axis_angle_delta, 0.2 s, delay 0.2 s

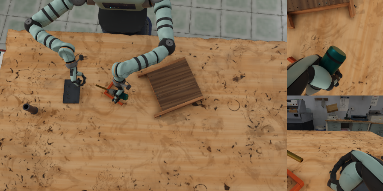R 628 -169 100, 23 62 -75, 92 -39 -4, 0, tips 15 32 91, 17 43 91, 5 37 58. L 734 13 147, 81 -44 -40, 30 -29 91, 0, tips 14 -43 99, 20 -44 104, 4 -34 100. Base. Camera 1035 175 1466, -25 -1 -97, -5 100 1

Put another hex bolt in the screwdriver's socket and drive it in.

right position: 0.7 3.3 1.0; rotation: -0.35 -0.88 -0.34 14.1; thumb: 0.0 0.1 -0.1; index: 0.0 -0.2 -0.1; middle: 0.0 0.1 0.0
left position: 0.0 0.0 0.1; rotation: -0.39 0.90 0.20 0.2; thumb: 1.0 -1.5 -0.9; index: -0.4 1.9 -1.0; middle: 0.0 0.1 0.0
